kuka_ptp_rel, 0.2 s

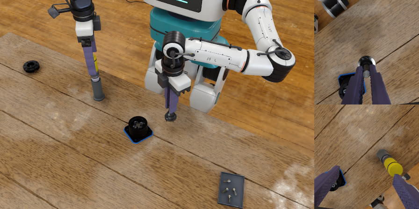R joints 106 33 -87 93 104 -100 115, 469 -141 251, 1 1 -100, -80 -60 -1, 109. L joints 83 37 -76 105 87 -101 39, 440 147 145, 0 0 -100, 47 88 0, 14. Torso joints 311. Base. Camera 1085 457 945, -58 -33 -74, -49 87 0

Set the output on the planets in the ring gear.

R: PTP_REL {A1 1.64, A2 6.95, A3 -0.88, A4 2.44, A5 0.78, A6 -1.20, A7 1.00}
L: PTP_REL {A1 0.77, A2 -5.25, A3 -0.91, A4 -5.25, A5 -0.35, A6 0.08, A7 -20.03}
L: GRIP(0.0)
SET_torso({t1 3.1})
